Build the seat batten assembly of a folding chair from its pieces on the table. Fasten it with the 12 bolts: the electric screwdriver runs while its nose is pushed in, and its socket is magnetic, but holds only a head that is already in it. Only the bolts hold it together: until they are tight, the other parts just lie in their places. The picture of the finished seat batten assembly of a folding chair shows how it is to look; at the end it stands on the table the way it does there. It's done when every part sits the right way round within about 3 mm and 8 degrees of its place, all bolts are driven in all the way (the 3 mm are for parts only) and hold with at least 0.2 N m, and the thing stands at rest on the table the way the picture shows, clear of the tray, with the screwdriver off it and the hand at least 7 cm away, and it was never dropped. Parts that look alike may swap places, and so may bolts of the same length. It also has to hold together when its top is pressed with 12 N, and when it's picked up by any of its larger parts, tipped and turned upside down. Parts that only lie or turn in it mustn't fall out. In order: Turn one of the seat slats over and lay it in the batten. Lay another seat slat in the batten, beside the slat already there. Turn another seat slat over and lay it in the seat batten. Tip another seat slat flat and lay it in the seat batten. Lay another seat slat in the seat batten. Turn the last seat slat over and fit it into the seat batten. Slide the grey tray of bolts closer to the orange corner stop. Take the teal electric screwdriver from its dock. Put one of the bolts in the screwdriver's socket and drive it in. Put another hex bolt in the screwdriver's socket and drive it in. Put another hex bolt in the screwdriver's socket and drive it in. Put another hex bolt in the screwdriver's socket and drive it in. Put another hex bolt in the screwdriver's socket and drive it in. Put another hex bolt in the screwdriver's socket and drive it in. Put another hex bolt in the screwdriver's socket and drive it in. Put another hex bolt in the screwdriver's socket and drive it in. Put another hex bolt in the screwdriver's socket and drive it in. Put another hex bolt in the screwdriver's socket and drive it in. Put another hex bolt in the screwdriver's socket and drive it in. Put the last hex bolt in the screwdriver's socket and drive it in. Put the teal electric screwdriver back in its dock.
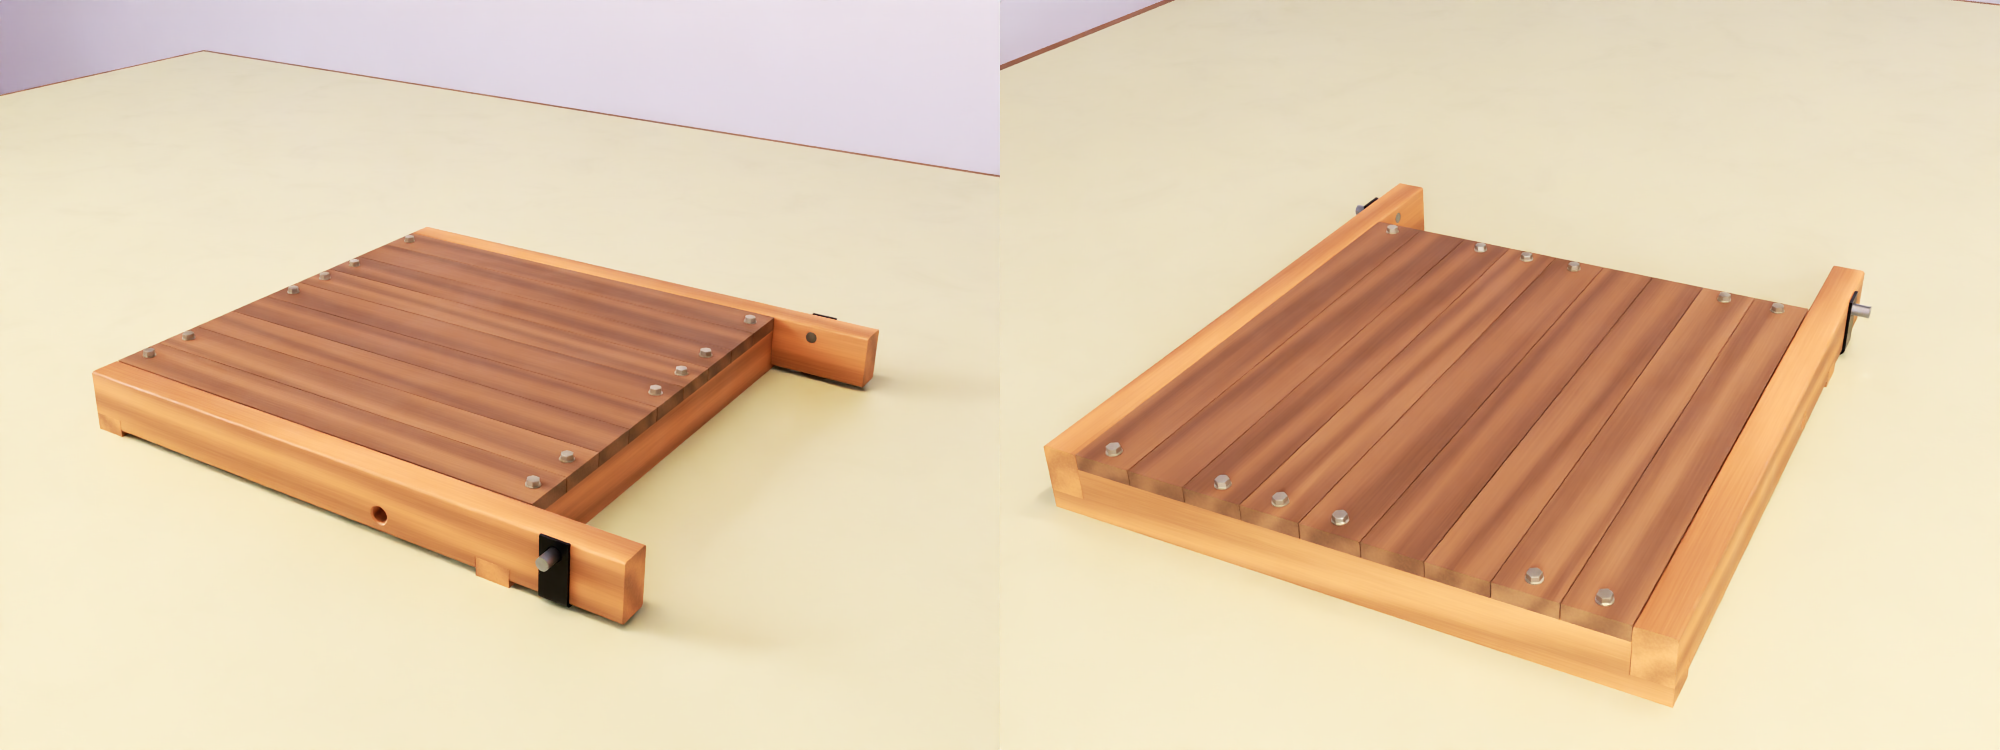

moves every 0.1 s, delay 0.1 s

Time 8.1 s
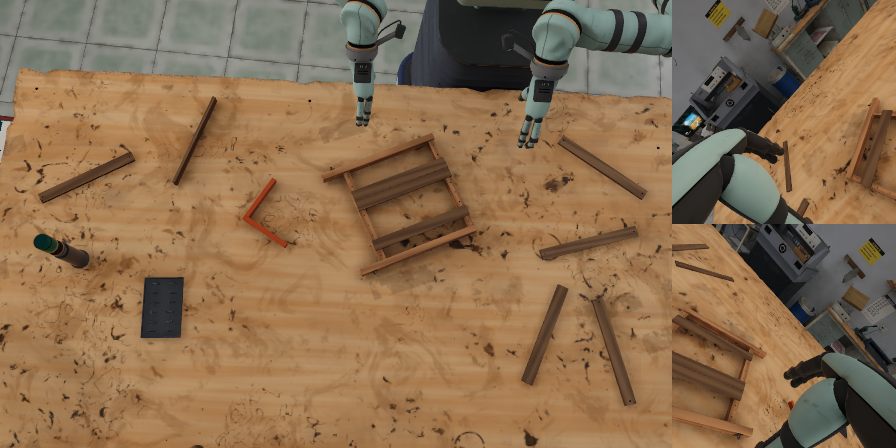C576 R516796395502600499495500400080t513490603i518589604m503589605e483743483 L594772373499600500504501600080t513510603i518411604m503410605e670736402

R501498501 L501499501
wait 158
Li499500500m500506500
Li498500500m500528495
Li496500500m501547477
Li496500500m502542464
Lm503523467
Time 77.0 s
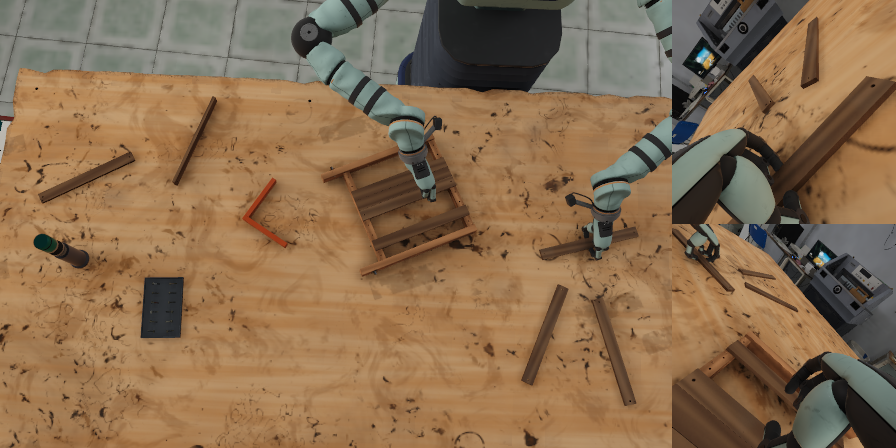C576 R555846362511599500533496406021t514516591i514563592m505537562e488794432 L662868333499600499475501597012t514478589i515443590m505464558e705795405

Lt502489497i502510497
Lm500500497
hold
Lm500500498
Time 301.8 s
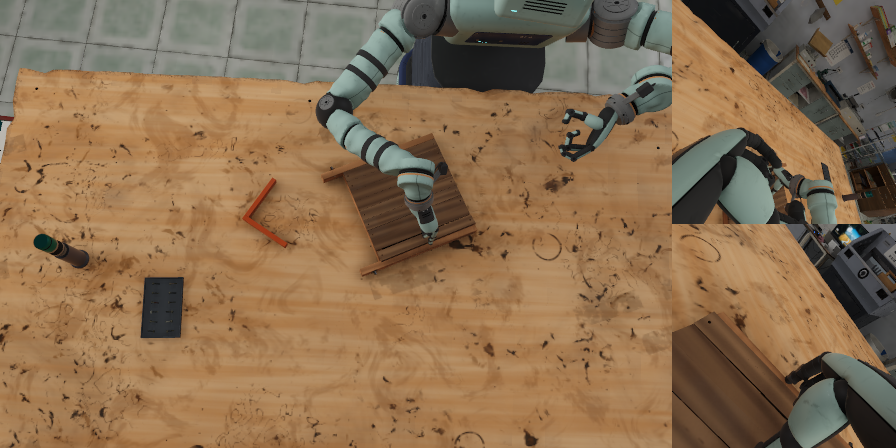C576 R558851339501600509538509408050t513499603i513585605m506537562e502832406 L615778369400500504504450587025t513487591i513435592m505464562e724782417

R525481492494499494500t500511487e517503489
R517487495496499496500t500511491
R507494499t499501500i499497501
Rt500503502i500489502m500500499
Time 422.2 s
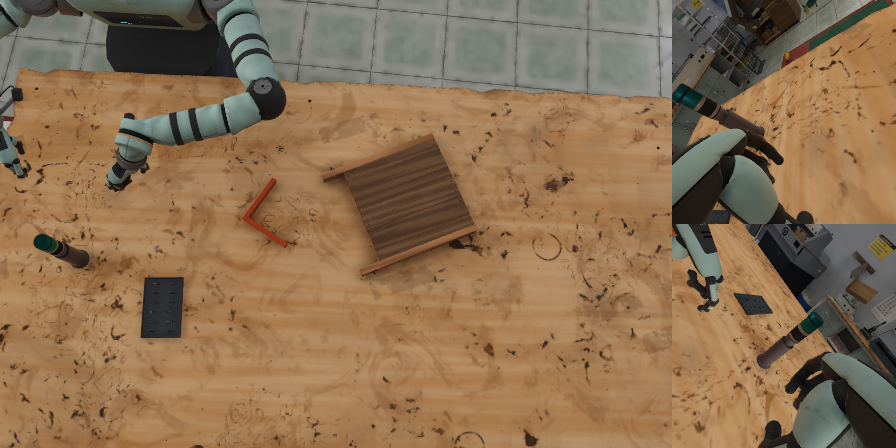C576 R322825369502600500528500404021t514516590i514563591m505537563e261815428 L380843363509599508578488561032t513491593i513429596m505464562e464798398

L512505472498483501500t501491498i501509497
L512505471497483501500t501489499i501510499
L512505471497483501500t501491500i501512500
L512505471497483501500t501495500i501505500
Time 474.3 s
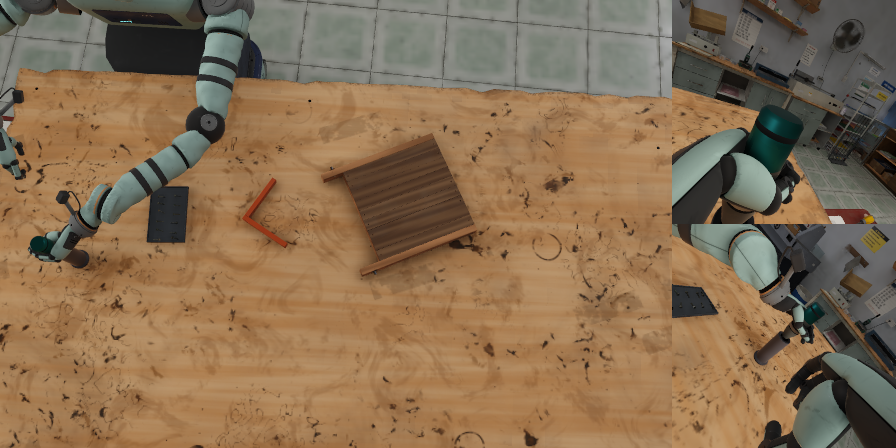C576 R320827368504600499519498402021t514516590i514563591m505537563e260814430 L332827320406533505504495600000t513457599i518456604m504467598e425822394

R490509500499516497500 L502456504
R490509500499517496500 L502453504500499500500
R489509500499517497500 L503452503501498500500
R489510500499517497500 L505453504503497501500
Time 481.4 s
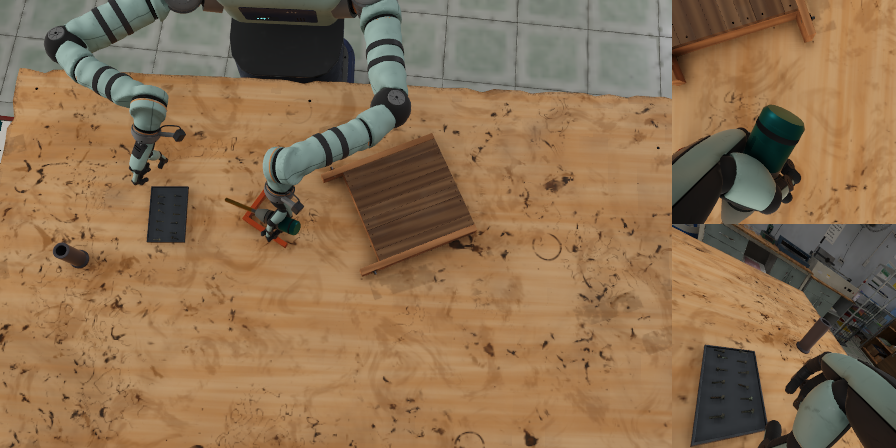C576 R391845369516597485432500427017t514519591i514560591m505537563e343813439 L463829327446544428462411475000t514456598i520456604m504466599e533805397

Rt500500499i500500499m500500499
Rt500499499i500501499m500500497
hold
Ri500499500m500500497
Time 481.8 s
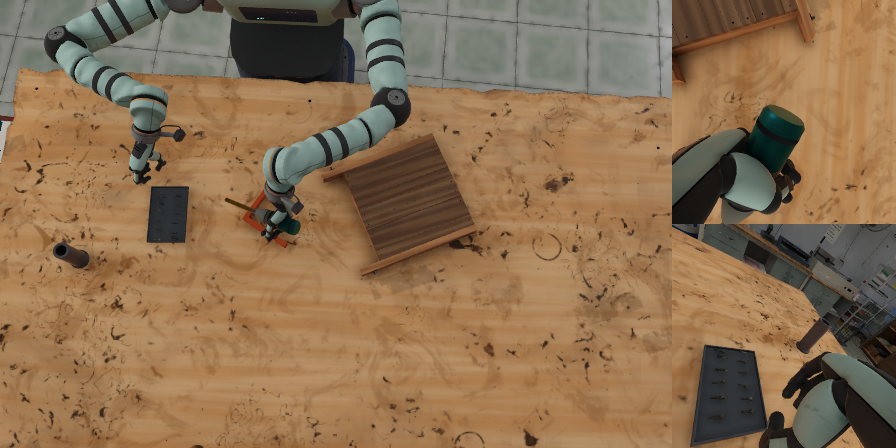C576 R391845369516597485432500427010t514524590i515556591m505537561e343813439 L463829327446544428462411475000t514456598i520456604m504466599e533805397

Rt500501500i500499500 Lt510484490
Ri500499500
Rt500501500i500499500
Rt500501500i500499500
Ri500499500 Li496517491
Rt500501500i500499500
Ri500499500
Rt500501500i500499500
Rt500501500
Ri500499500
Rt500501500
hold
Rt500501500i500499500
hold
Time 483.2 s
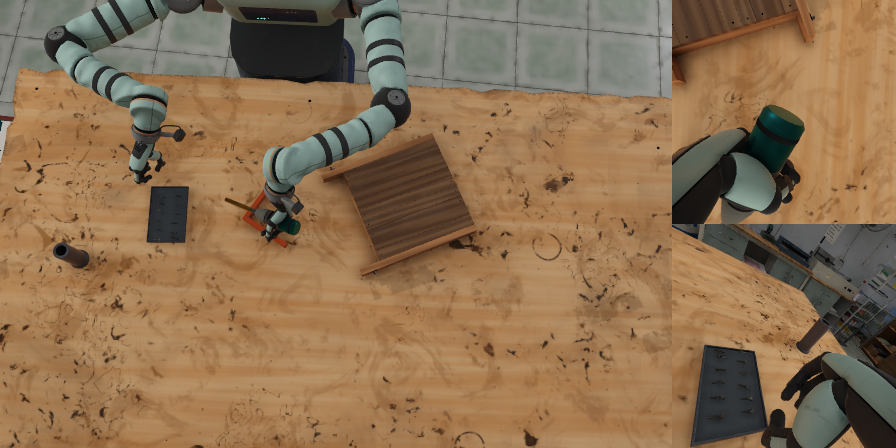C576 R391845369516597485432500427004t515528590i515551591m505537558e343813439 L463829327446544428462411475000t514456599i519456604m504466599e533805397

Rt500501500 Lm500500501
Ri500499500
Rt500501500
hold
Rt500501500i500499500
hold
Rt500501500
Ri500499500
Rt500500501i500500501m500500502 Lt511484490
Lm500500499
hold
Rm500500502
hold
Lm500500501
Rm500500501
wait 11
Lm500500499
hold
hold
hold
Lm500500501
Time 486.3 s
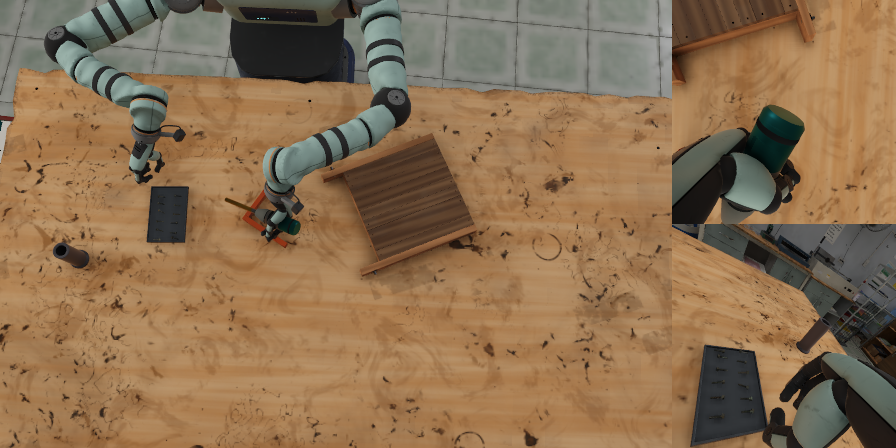C576 R391845369516597485432500427003t515528591i515551592m506537562e343813439 L463829327446544428462411475000t514456599i519456604m504466599e533805397

hold
hold
hold
hold
hold
hold
hold
Lt512484490
hold
hold
hold
hold
hold
hold
Lm500501500
hold
hold
hold
Lm500500499
hold
hold
hold
hold
hold
hold
hold
hold
Lm500500501
hold
hold
Lm500501500
Lm500501499
hold
hold
hold
hold
hold
Lm500500501
hold
hold
Lm500501499
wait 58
R501498501t500499500i500501500
R502502497500499500500
R504507491500497500500
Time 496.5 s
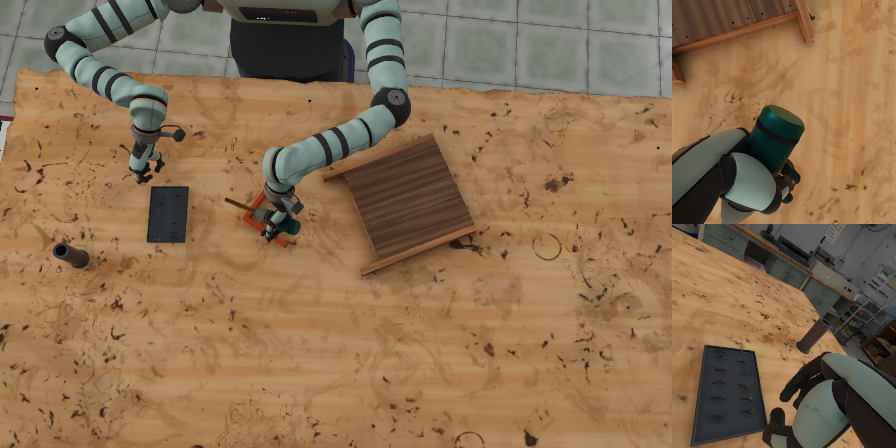C576 R391845369516597485432500427004t515528591i515551592m506537562e343814438 L463829327446544428462411475000t514456599i519456604m504466599e533805397

R506511485500496500500
R507513482499496500500
R508513482499496500500
R507512483499496500500
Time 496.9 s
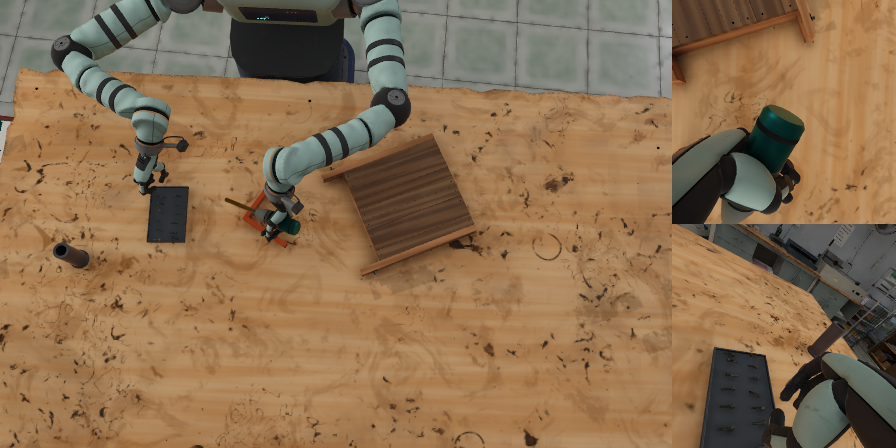C576 R393851362517597486436500423004t515527591i515552592m506537562e346820434 L463829327446544428462411475000t514456599i519456604m504466599e533805397

R507512483499495500500
R507513482499495500500
R507514482499496500500
R507515482499496501500
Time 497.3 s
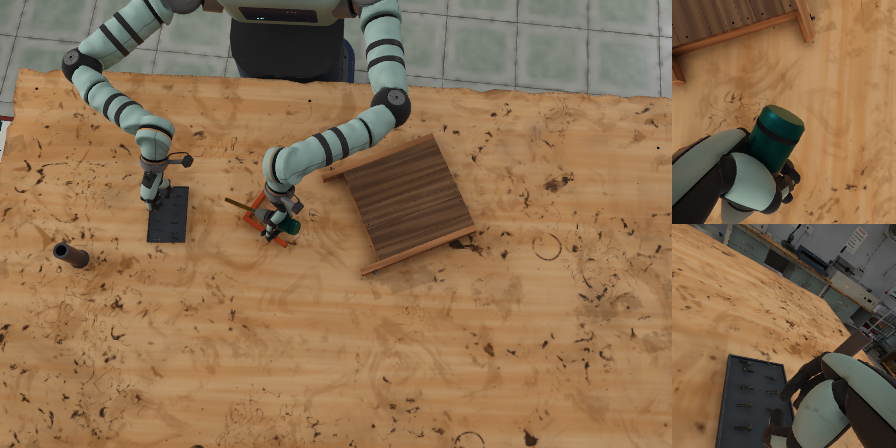C576 R397859352519597487443501418004t515527591i515552592m506537562e351827430 L463829327446544428462411475000t514456599i519456604m504466599e533805397

R507514482499495500500
R507514483499496500500
R504512489499497500500
R502510496
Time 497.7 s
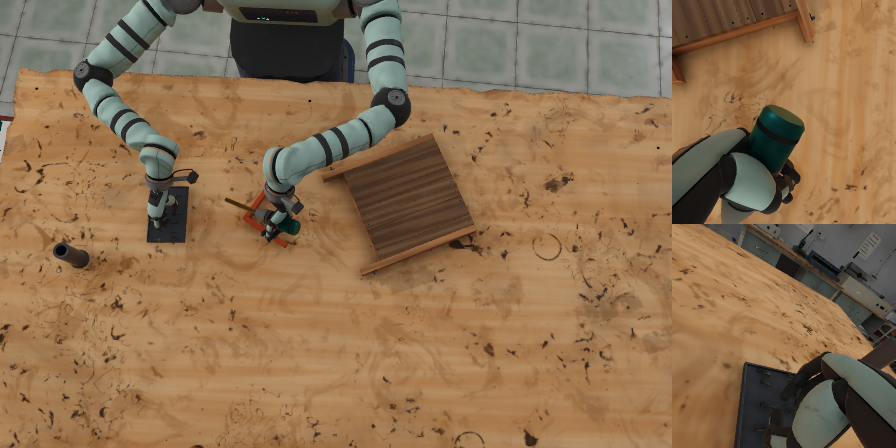C576 R399865345519597488447500415004t515527591i515552592m506537562e355832426 L463829327446544428462411475000t514456599i519456604m504466599e533805397

R501507499
R501504501
R501502501
R501502501t500499500
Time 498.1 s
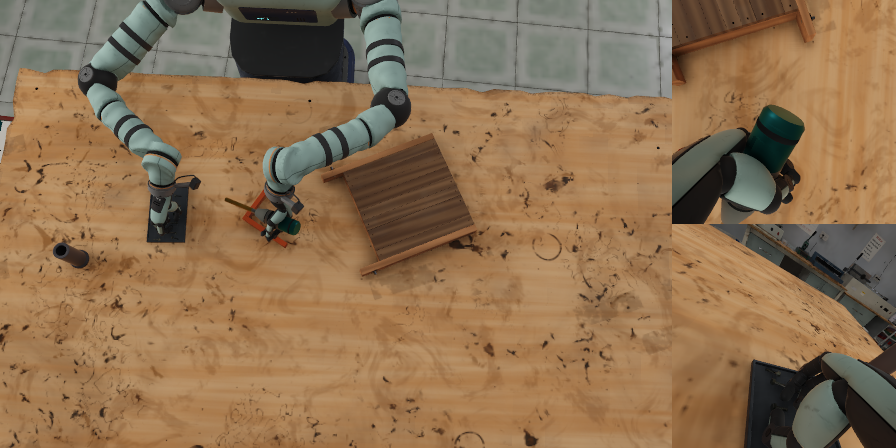C576 R399868344519597488448500415004t515527591i515552592m506537562e355833426 L463829327446544428462411475000t514456599i519456604m504466599e533805397

Ri500501500
R500502501
hold
Ri499501500
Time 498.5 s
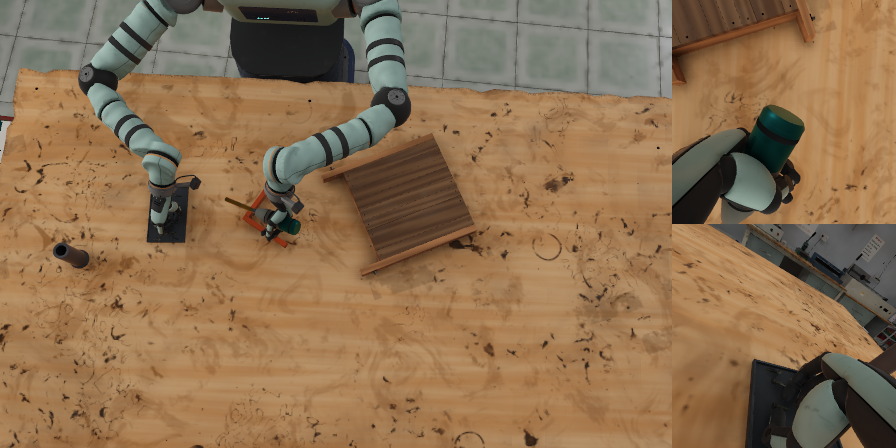C576 R399868344519597488448499415004t515527590i515552591m506537562e355833426 L463829327446544428462411475000t514456599i519456604m504466599e533805397

hold
Rt499498501i499501501
hold
R500500501t499498502
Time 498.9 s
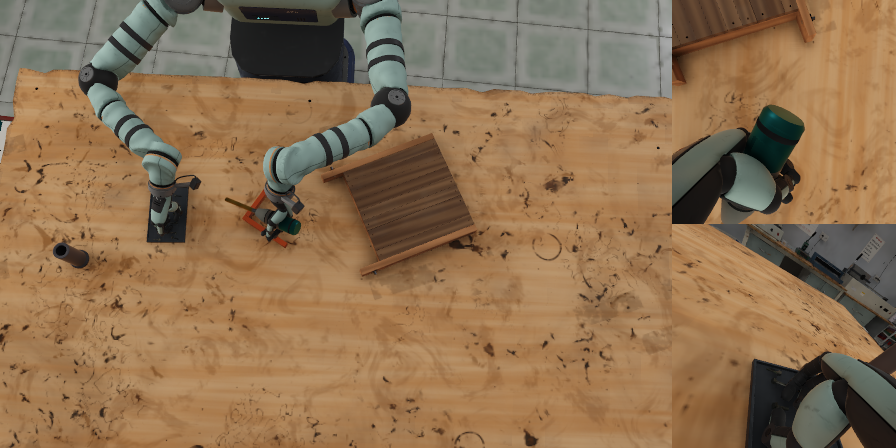C576 R399869344519597488448500415004t515527590i515552591m506537562e355833426 L463829327446544428462411475000t514456599i519456604m504466599e532805397

Rt500501501i500499501
R500499502t500504501i501496501
hold
Ri500495500
